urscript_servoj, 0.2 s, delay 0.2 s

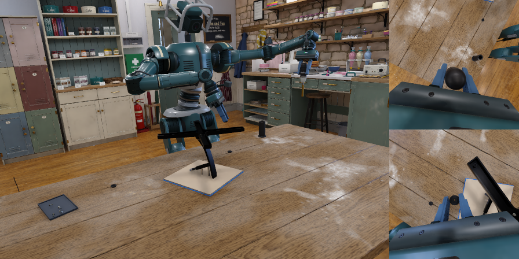R joints 72 41 -78 108 -113 72 24, 490 -93 227, 30 28 -91, 68 -73 0, 23. L joints 94 82 -79 77 -67 98 107, 428 490 374, 13 -42 -90, -96 -29 0, 34. Torso joints 461. Base. Camera 1445 -784 515, -84 47 -27, 50 86 -6
servoj([1.2500, 0.7081, -1.3695, 1.8876, -1.9694, 1.2501, 0.4164]) # right
rq_move(202) # right
servoj([1.6488, 1.4281, -1.3828, 1.3525, -1.1777, 1.7155, 1.8746]) # left
rq_move(176) # left
set_torso([0.461])
set_base([0.000, 0.000, 0.0000])

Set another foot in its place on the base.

servoj([1.2874, 0.7699, -1.3147, 1.7317, -1.9068, 1.2606, 0.3502]) # right
rq_move(232) # right
servoj([1.6508, 1.4259, -1.3817, 1.3502, -1.1788, 1.7208, 1.8767]) # left
rq_move(255) # left
